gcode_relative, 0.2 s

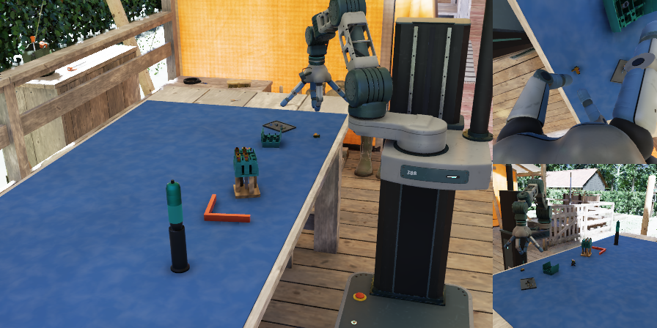R -334 -391 132, 0 0 -100, -91 -42 -1, 20, tips 0 -20 157, 124 0 138, 0 19 158, -124 0 139. Base. Camera 1767 15 823, -87 -28 -40, -30 95 -3

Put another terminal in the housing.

G91 G1 X-22.9 Y9.3 Z-3.7 A0.0 B0.0 C0.0 S20.3
